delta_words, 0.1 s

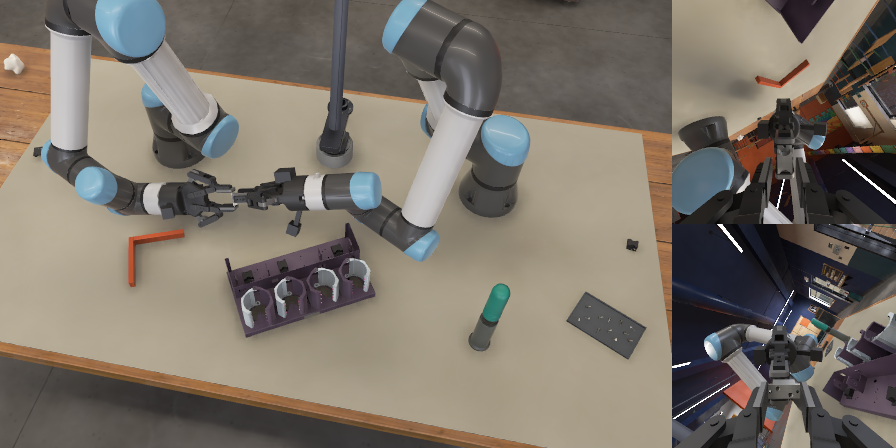R -240 1066 843, 95 -26 -19, 12 84 -53, 33. L -192 1048 837, -95 27 16, -28 -49 -83, 25. Camera 2011, 0 81 59, 100 0 0

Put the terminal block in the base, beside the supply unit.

R right 0 close 10 L right 0 tipaway 0 close 11
